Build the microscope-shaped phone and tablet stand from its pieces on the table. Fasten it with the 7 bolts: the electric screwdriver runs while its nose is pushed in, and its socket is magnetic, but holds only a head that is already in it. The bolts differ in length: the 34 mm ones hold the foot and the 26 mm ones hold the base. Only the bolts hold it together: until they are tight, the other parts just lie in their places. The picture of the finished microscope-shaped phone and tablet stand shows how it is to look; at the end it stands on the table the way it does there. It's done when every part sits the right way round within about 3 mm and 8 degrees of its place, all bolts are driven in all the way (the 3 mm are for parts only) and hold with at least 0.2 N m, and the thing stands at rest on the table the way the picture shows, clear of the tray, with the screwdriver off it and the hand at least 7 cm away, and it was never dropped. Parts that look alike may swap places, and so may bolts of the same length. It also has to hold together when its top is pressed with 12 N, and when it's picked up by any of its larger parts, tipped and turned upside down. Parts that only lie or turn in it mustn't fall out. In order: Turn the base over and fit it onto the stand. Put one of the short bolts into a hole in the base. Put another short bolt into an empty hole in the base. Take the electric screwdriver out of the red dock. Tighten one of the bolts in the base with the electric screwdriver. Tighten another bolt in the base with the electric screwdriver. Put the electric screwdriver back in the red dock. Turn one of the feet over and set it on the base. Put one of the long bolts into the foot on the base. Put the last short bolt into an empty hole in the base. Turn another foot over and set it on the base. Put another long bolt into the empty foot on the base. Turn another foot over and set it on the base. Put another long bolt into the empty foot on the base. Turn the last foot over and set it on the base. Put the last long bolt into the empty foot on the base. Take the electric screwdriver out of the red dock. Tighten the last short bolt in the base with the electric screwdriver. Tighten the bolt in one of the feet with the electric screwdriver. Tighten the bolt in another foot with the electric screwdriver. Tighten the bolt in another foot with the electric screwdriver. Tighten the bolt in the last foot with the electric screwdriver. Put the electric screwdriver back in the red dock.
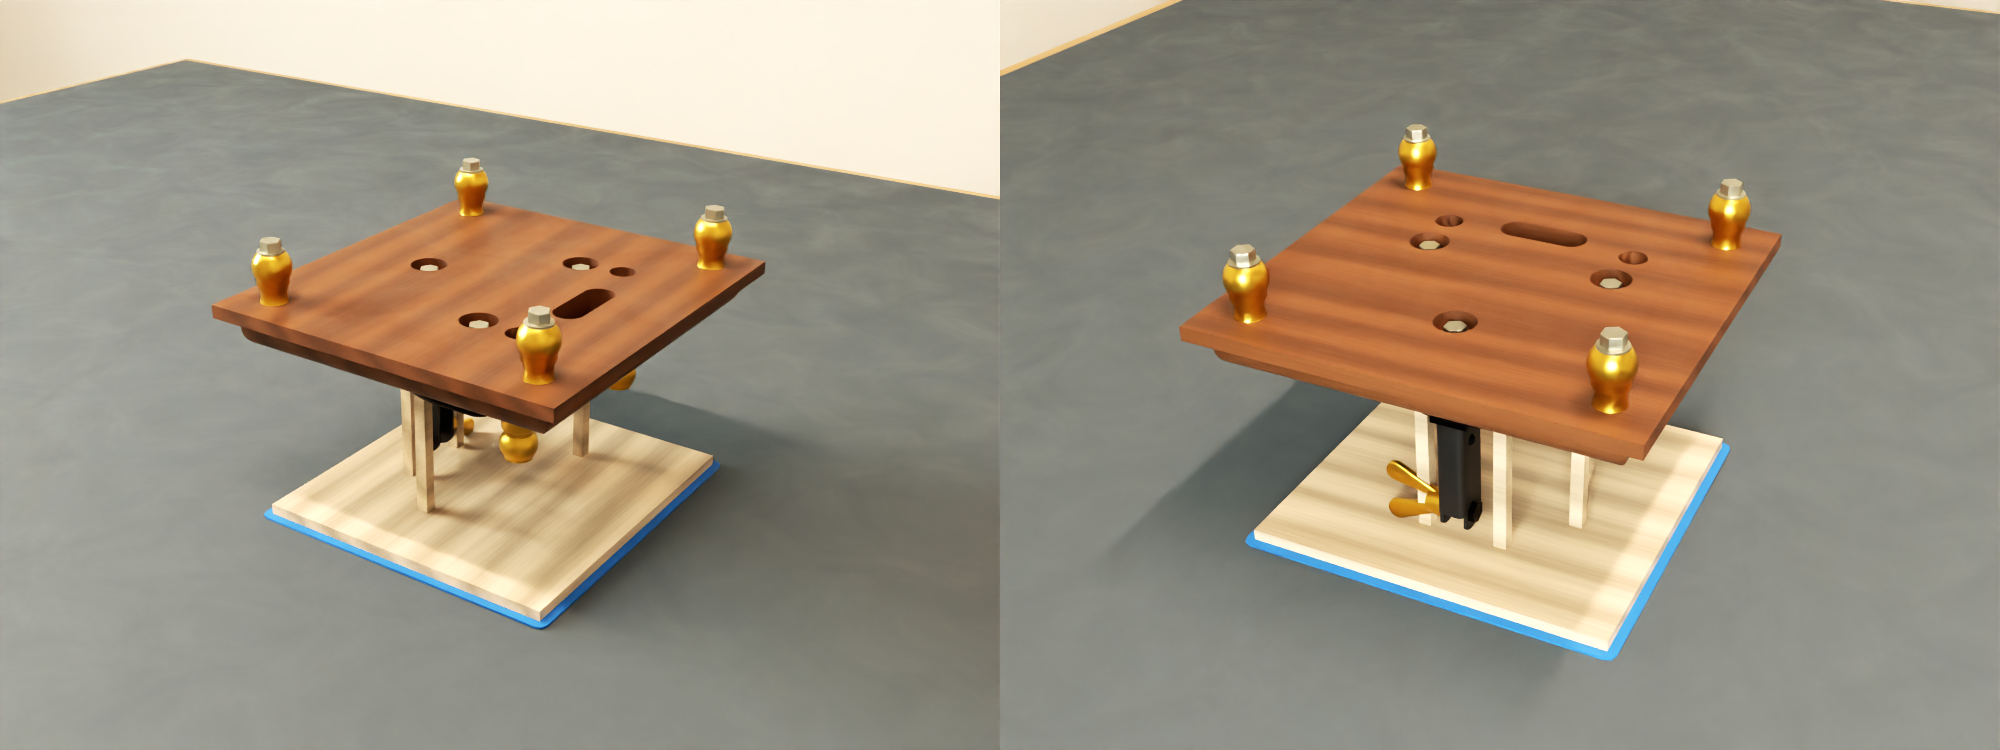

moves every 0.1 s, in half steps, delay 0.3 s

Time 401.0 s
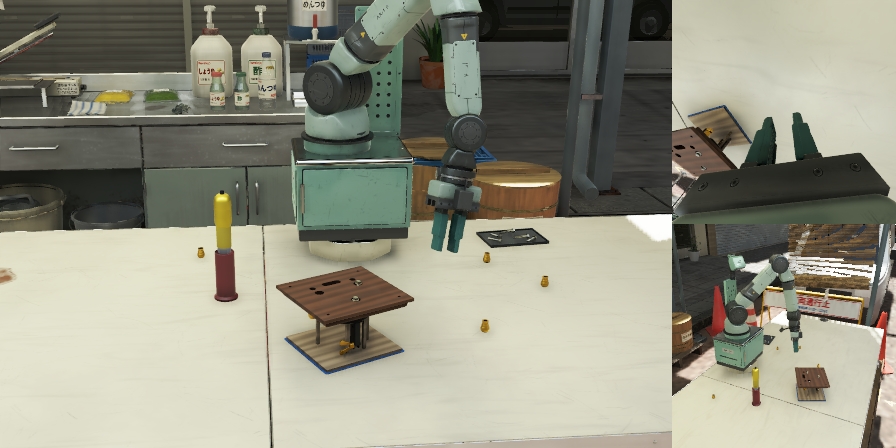C519 R559652639486597479589522540026e553517672

R557520579510458503500
R558520580508458502500
R562520582508456502500
R563520581508456502500
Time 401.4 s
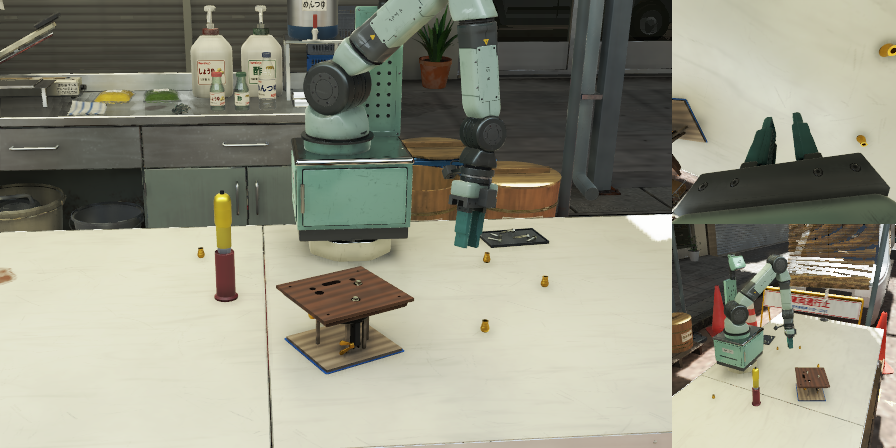C519 R572656657489598482571520568026e562520679

R561522580508456502500
R562520582508454502500
R562518582508454502500
R561518584509454500500e525530505
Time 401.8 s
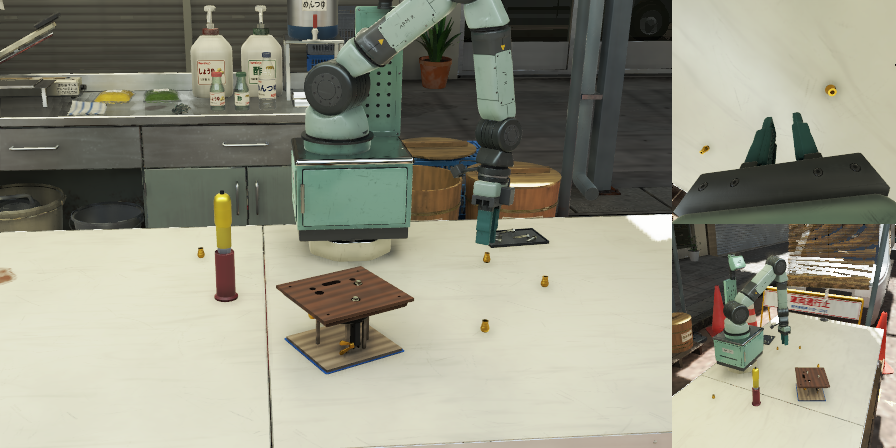C519 R585660674492599485545517588026e569524685

R558516580509454500500
R560516581509450500500
R562516582509448500500
R562518582509446500500
